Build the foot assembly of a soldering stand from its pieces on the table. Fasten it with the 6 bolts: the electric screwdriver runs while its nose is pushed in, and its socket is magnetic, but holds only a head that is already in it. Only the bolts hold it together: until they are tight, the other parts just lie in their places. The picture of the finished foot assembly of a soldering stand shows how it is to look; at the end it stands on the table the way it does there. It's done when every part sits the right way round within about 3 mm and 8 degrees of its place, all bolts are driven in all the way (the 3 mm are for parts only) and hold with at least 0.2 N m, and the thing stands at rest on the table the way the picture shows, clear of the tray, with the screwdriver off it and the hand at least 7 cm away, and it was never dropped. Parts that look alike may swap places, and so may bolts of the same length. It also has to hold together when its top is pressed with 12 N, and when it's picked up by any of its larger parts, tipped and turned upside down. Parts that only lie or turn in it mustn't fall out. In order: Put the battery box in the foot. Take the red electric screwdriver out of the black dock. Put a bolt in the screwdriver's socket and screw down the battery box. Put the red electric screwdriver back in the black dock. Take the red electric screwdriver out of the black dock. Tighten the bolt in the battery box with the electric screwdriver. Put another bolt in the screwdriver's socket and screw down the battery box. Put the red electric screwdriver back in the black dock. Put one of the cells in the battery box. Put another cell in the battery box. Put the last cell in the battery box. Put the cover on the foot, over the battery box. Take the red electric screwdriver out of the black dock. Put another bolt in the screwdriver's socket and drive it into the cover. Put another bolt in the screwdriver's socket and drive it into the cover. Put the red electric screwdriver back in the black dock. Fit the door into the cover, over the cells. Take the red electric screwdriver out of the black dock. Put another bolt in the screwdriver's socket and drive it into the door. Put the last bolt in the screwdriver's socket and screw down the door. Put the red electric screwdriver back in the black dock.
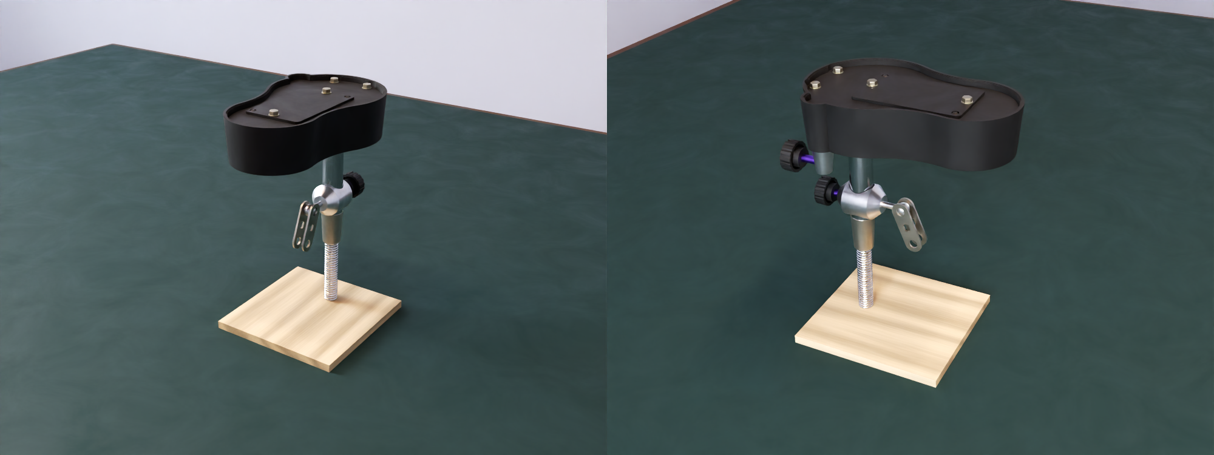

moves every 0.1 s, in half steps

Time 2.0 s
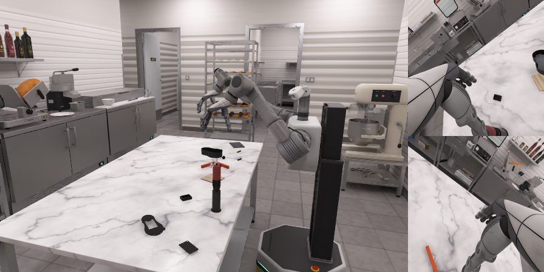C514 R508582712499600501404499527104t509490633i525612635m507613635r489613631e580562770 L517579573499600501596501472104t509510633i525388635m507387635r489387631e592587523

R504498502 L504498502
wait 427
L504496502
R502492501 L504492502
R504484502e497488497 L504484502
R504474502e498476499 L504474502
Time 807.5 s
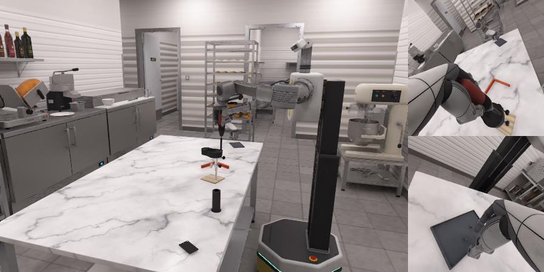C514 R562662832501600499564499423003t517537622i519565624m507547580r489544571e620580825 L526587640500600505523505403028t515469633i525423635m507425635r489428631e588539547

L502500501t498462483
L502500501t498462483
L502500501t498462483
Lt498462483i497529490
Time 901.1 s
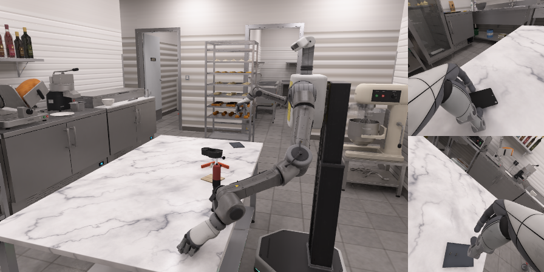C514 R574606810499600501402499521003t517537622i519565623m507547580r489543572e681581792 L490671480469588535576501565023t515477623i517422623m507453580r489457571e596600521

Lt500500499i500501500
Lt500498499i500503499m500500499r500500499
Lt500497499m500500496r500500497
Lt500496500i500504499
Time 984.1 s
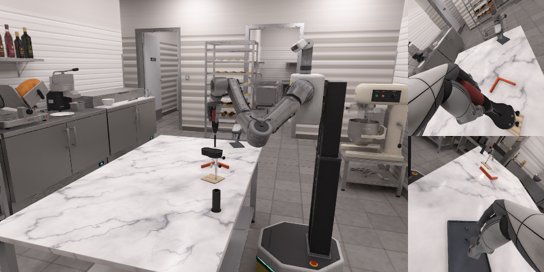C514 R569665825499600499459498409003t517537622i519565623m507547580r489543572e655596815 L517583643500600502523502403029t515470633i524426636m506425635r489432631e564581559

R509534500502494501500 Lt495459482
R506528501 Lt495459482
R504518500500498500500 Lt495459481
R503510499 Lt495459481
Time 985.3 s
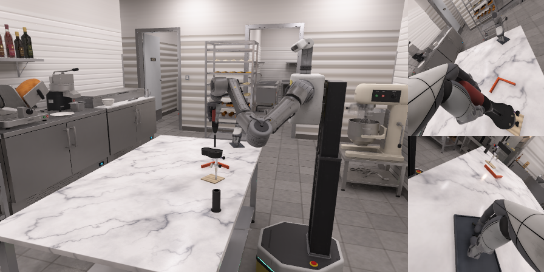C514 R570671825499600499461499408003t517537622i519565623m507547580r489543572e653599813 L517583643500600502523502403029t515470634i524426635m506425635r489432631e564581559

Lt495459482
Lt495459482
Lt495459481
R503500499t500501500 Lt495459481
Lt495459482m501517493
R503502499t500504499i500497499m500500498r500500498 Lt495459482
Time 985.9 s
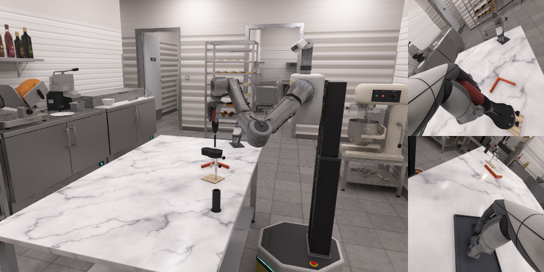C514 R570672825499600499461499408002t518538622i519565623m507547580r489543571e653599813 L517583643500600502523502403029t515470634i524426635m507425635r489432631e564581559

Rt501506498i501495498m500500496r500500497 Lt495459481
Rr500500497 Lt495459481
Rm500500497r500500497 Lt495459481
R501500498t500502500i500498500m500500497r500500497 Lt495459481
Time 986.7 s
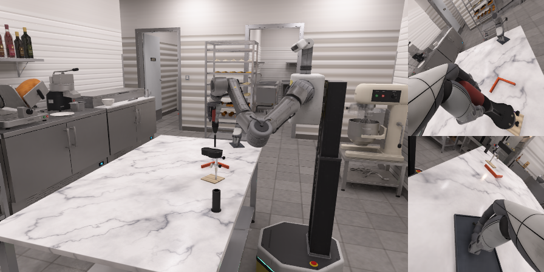C514 R570672825499600499461499408000t519544621i520558621m507547572r489544563e652599813 L517583643500600502523502403029t515471634i524426635m508425635r489432631e564581559

R502502501t500502500i500499500m500501497r500501498 Lt495459481
Lt495459481
Rr500501499 Lt495459481i498527489
Ri500498500r500501499 Lt495459481
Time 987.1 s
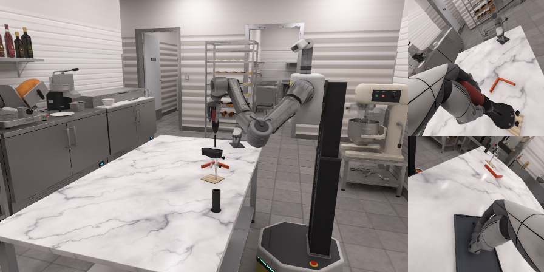C514 R570672825499600499461499408000t519545621i520558621m507548569r489546562e652599813 L517583643500600502523502403028t515471634i526427635m508425635r489432631e564581559

R503500499 Lt496458481i497527490
Lt496458481i496525491m498516493
Rt500502500 Lt496458481
Lt496458481
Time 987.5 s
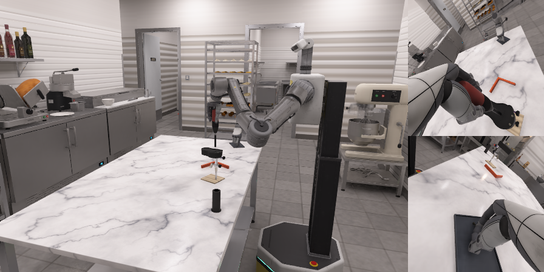C514 R570672825499600499461499408000t519545621i520558621m507548569r489546561e653599813 L517583643500600502523502403028t515471634i527427635m507425635r489432631e564581559

Lt496458481m499517493
Ri500498500 Lt496458481
Lt496458481
Re491518485 Lt496458481
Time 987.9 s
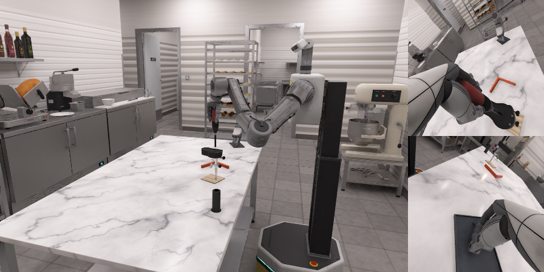C514 R570672825499600499461499408000t519545621i520558622m507548569r489546561e653599813 L517583643500600502523502403028t515471634i527427635m507426635r489432631e564581559

R502500501t500503499 Lt496458481
R503498499t500503499i501497499 Lt496458481
Rt500503499 Lt496458481
Rt500503499 Lt496458481
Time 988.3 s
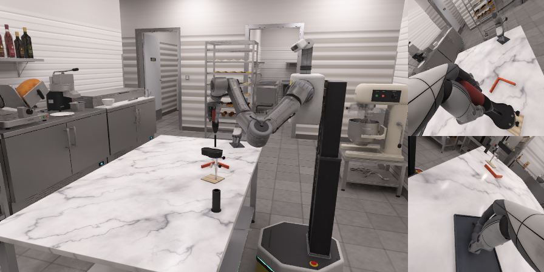C514 R570672825499600499461499408000t519545621i520557622m507548569r489546561e652601811 L517583643500600502523502403028t515471634i527427635m507426635r489432631e564581559

Rt500503499i500497499 Lt496458481i495526490
Rt500503499 Lt496458481
Lt497458481
R500498500t500504499 Lt497458481
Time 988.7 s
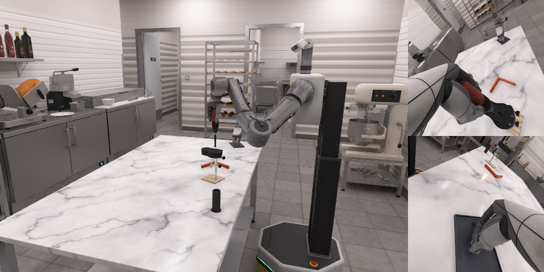C514 R570672825499600499461499408000t519545622i520557622m507548569r489546561e652601812 L517583643500600502523502403028t515471634i526427635m507426635r489432631e564581559

Rt500504499 Lt497458481
Rt500504499 Lt497458481
Ri501496499 Lt497458481
Lt497458481
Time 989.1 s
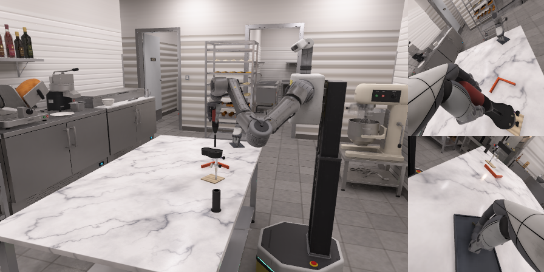C514 R570672825499600499461499408000t519545622i520557623m507548569r489546561e652601812 L517583643500600502523502403028t515471634i526427635m507426635r489432631e564581559

Rt500504498 Lt497458481
Rt500504498 Lt497458481
Rt500504498 Lt497458481
Rt500504498 Lt497458481
Rt500504498 Lt497458481
Rt500504498 L503492503t497458481
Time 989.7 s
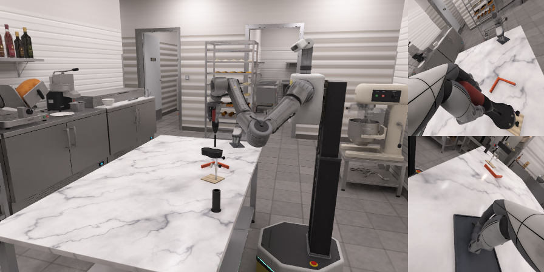C514 R570672825499600499461499408000t519545622i520557623m507548569r489546561e652601812 L517583643500600502523502403028t515471634i526427635m507426635r489432631e564581559

R503498499t500504498 L503484512499500497500t497458481
R503494499t500504498 L502474529500500496500t497458481e467492529
R501488498503500499500t500504498i500497498 L503468547501500494500t497458481
R498480486508502497500t500504498 L503468567500500491500t497458481
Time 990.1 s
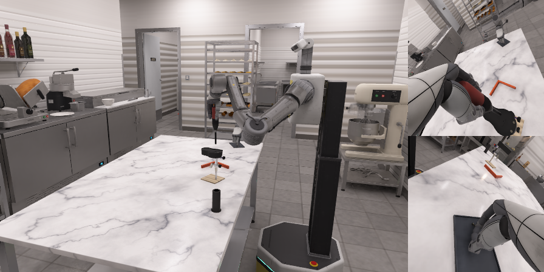C514 R570671825499600500461500408000t519545622i520557623m507548569r489546561e653601812 L518579649503600502523501403028t515471634i526427635m507426635r489432631e559579564

R493472466514506493500t500504498 L501470581499500488500t497458481
R489468442525510489500 L500480588500500489500t497458481
R481464419534512489500 L502492593500500489500t497458481
R478466402541512492500 L502502593500500489500t497458481e457508586
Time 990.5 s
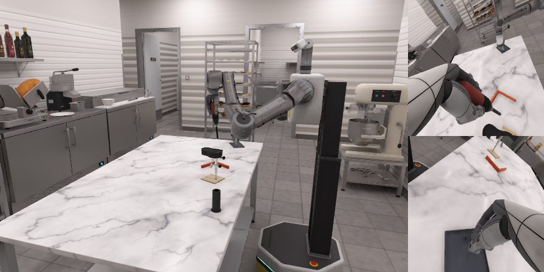C514 R568665815507598517456518412000t519545622i520557623m507548569r489546561e656601812 L518576667512599500523498403028t515471634i526427635m507426635r489432631e547576579

R479468396544512496500 L500510592500498489500t497458481
R480472394543512502500e475536469 L499516590502498490500t497458481i496527490
R478474393541510507500 L499518590501500492500t497458481
R480476394540506514500 L500524588500500491500t497458481
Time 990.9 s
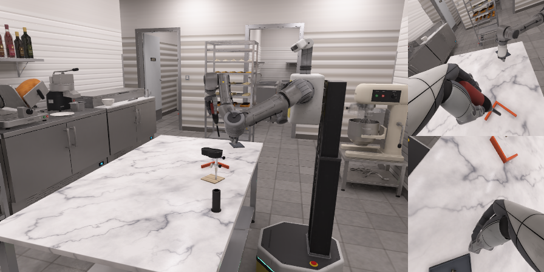C514 R563658794509589545449543426000t519545622i520557623m507548569r489546561e653607806 L517579687520598500523495403028t515471634i525427635m507426635r489432631e540578596

R481476397537502519500 L501530586500500489500t497458482
R481476397532500526500 L502536584502498490500t497458482
R480476399530498531500 L501540580501498492500t497458482
R482480400526494534500t500504499 L504546574500500491500t497458481
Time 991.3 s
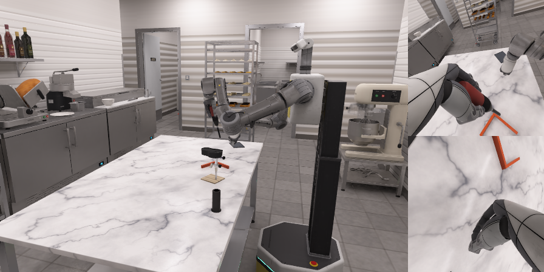C514 R558653773496576565440550438000t519545622i520557622m507548569r489546561e647616796 L517587705528596499523492403028t515471634i525427635m507426635r489432631e538580611

R483484402523490537500t500504499 L505552568500500489500t497458481
R484486405518486539500i501496498 L503558556501498492500t497458481
R483488407514484541500t500504498 L501560542501498492500t497458481
R484492405511482544500t500504498 L501560527501500494500t497458481
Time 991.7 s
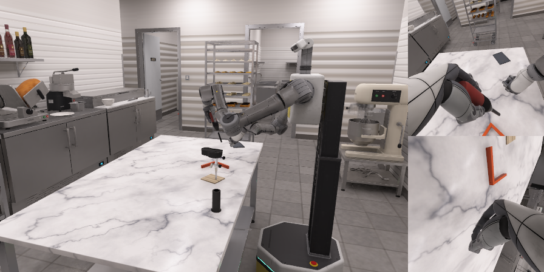C514 R553649753471562573432540439000t519545622i520557623m507548569r489546561e646624785 L518599717535594498522490403028t515471634i525427635m507426635r489432631e539585621

R482496404507480547500t500504498 L501556518502500496500t497458481
R484498405503476547500t500504498 L502548510t497458481
R485498406498472548500t500504498 L501538503501498498500t497458481m500516493
R487498411497472545500t500504498 L500526500t497458481
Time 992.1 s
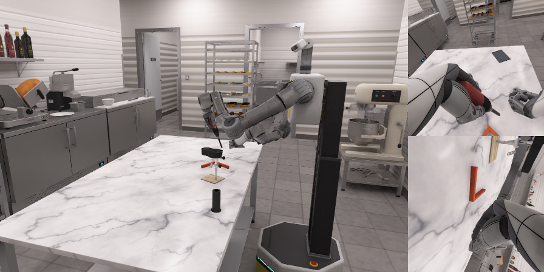C514 R548647733442545567432518429000t519545622i520557623m507548569r489546561e651629777 L518610720538593499522489403028t515471634i525427635m507426635r489432631e542589623

R489502416496472542500e514508489 L501516498t497458481
R489504427496472538500 L501506498t497458481
R491506443496476529500t500504499 Lt497458481
R493506462497482521500t500504499 Lt497458481
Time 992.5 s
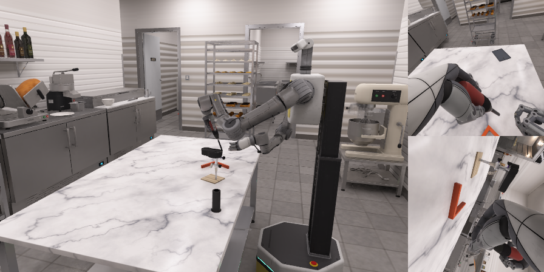C514 R545646716421529554443498418000t519546622i520557623m507548569r489546561e653631774 L518613720538593499523489403028t515471634i525427635m507426634r489432631e542591623

R495506476499488513500 Lt497458481
R498504490499494506500t500503498 L503496499t497458481
Rt500503498 Lt497458481
Lt497458481
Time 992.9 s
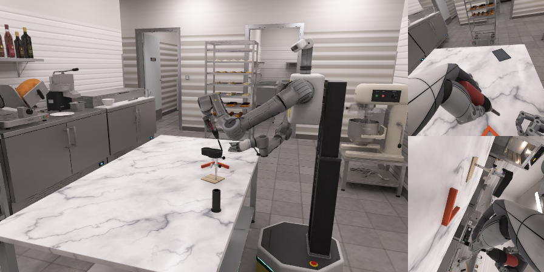C514 R544647713417525550448494415000t519545622i520557622m507548569r489546561e653631774 L518613720538593499523490403028t515471634i525427635m507426634r489432631e542591623

Rt500504499 Lt497458481
Rt500504499 Lt497458481
Lt497458481
Lt497458481m500516494
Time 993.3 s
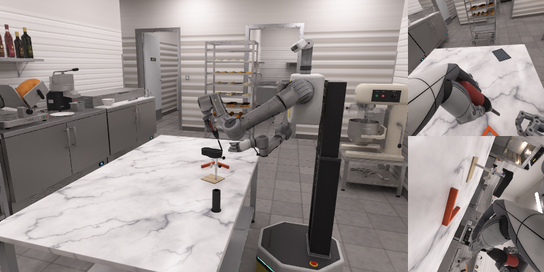C514 R544647713417525549448494415000t519546622i520557623m507548569r489546561e653631774 L518613720538593499523490403028t515471634i525427635m507426634r489432631e542591623

Lt497458481
Lt498458481
Lt498458481
Lt498458481
Lt498458481
Lt498458481
Lt498458481
Lt498458481
Lt498458481
Lt498458481
Lt498458481
Lt498458481
Lt498458481
L503490499t498458481
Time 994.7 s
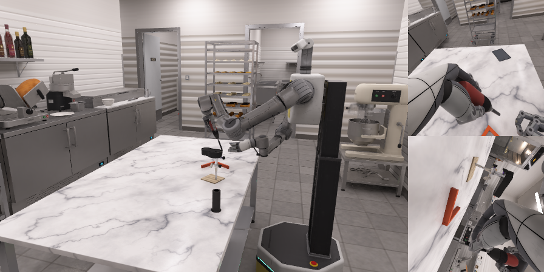C514 R544647713417525549448494415000t519546622i520557623m507548569r489546561e653631774 L518613720538593499523490403029t515471634i526427635m508426635r489432631e542591623

L503484499t498458481
L504474500t498458481
L508466497501500503500t498458481
L516460494502500505500t498458481
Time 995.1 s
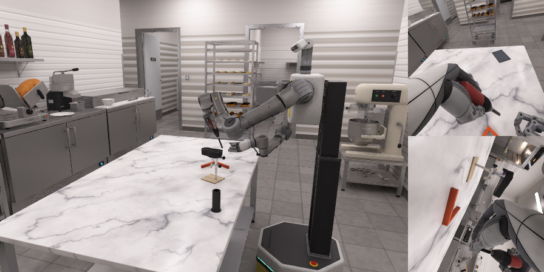C514 R544647713417525549448494415000t519546622i520557623m507548569r489546561e653631774 L518609720537593499523490403029t515471634i526427635m508426635r489432631e542589623

L526462490502500510500t499458481
L539470487502502514500t499458481
L549478485501502518500t499458481
L554480483502500521500t499458481
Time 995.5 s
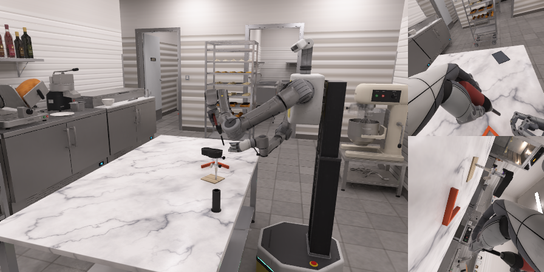C514 R544647713417525549448494415000t519546622i520557623m507548569r489546561e653631774 L525603718528596500523494403029t515471634i526427635m508426635r489432631e542590619

L557482482502500521500t499458481e514520478
L558484482502502521500t499458481
L558484484502502521500t499458481
L552486486503502519500t499458481
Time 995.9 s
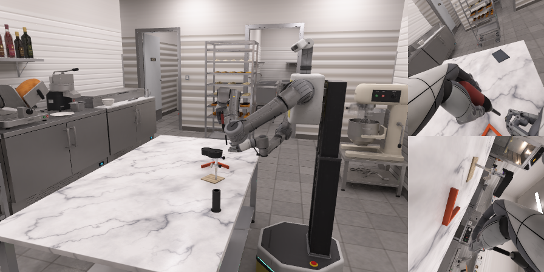C514 R544647713417525549448494415000t519546622i520557623m507548569r489546561e653630774 L536600714512599502523499403029t515471634i526427635m508426635r489432631e545594614

L545488487502500516500t499458481
L534490489500500511500t499458481
L521492492499502506500t499458481
L511494496501502503500t499458481
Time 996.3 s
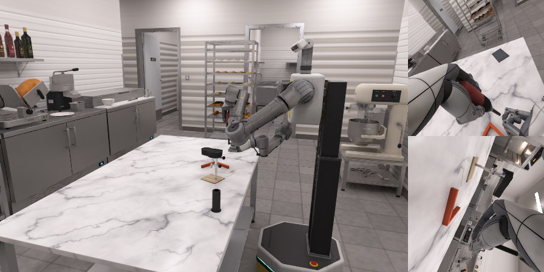C514 R544647713417525549448494415000t519546622i520557623m507548569r489546561e653630774 L542599712503600503523502403029t515471634i526427635m508426635r489432631e546595612

Lt499458481
L503496499t499458481
Lt499458481
Lt499458481
Lt500458481
Lt500458481
Lt500458481
Lt500458481
Lt500458481
Lt500458481
Lt500458481
Lt500458481
Lt500458481
L503498499500496500500t500458481
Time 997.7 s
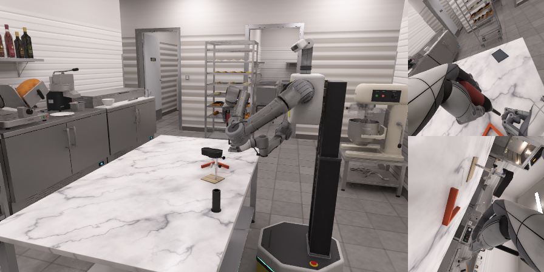C514 R544647713417525549448494415000t519546622i520557623m507548569r489546561e653630774 L543599712503600503523503403029t515471634i526427635m508426635r489432631e546595612

L503500499499492502500t500458481
L505502498499484502500t500458481
L505506498499474502500t500458481
L506510496499468502500t500458481
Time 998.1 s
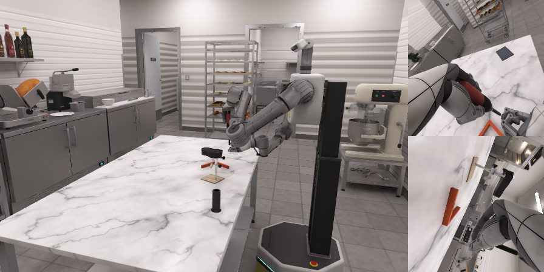C514 R544647713417525549448494415000t519546622i520557623m507548569r489546561e653630774 L543600712502600503534502406029t515471634i526427635m508426635r489432631e547597613

L506512496499468502500t500458481
L506510496499474502500t500458481
L505510498499480502500t501458481
L503508499499488502500t501458481
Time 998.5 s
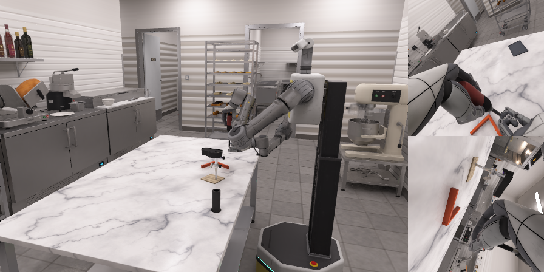C514 R544647713417525549448494415000t519546622i520557623m507548569r489546561e653630774 L544603711500600503552502414029t515471634i526427635m508426635r489432631e550601615

L503504499t501458481
L504500500t501458481
Lt501458481
Lt501458481
